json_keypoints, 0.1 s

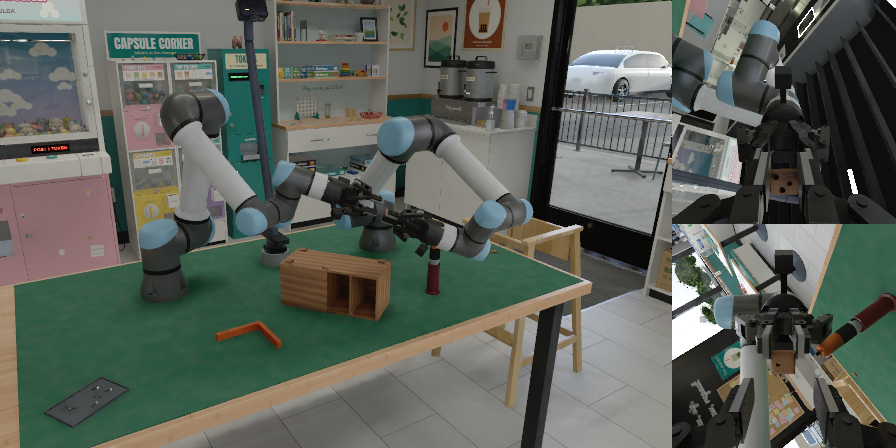R 466 108 321, 47 81 -34, -58 0 -82, 45. L 513 143 288, -46 -82 34, 58 1 82, 20. Camera 1676 -737 758, -81 48 -32, 51 86 0
{"right": {"points": [408.9, 10.1, 361.9, 484.6, 107.7, 347.8, 446.8, 107.4, 294.4]}, "left": {"points": [568.7, 240.8, 247.2, 524.6, 142.9, 304.2, 501.4, 142.5, 271.6]}}

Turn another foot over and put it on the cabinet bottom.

{"right": {"points": [410.4, 11.6, 361.5, 481.8, 109.2, 341.2, 452.6, 108.9, 300.0]}, "left": {"points": [568.7, 240.9, 247.2, 522.9, 142.9, 301.9, 503.0, 142.6, 274.0]}}
